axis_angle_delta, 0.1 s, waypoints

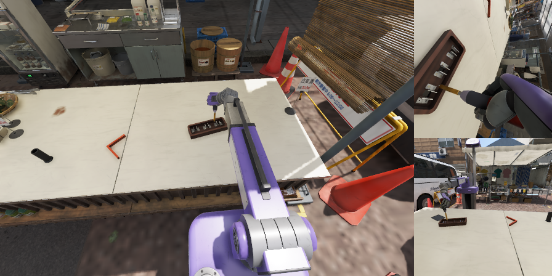R 798 41 953, 59 -31 -74, 30 94 -15, 10, tips 16 36 121, 21 64 123, 5 58 121, -13 57 120, -27 60 108. Base. Head -5 54. Camera 30 165 1653, 58 -5 -81, -9 -100 0

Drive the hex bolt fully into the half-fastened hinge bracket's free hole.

position: 0.0 -0.4 -0.6; rotation: -0.63 -0.68 0.37 0.2; gripper: 0.0; thumb: 0.0 1.1 -0.4; index: 0.0 -1.0 -0.2; little: 0.0 -0.2 0.0
base: 0.0 -0.1 0.0
